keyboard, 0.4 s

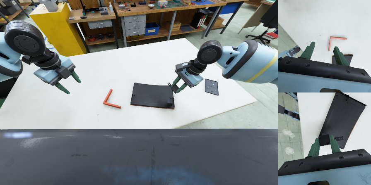R 196 397 296, -28 96 -6, -48 -8 88, 31. L -308 337 265, 0 100 0, 40 0 92, 60. Base. Head 0 56. Camera 1362, 0 83 56, 100 0 0

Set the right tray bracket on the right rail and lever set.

R> a73 f54 w4 k5 e13 j16 x10
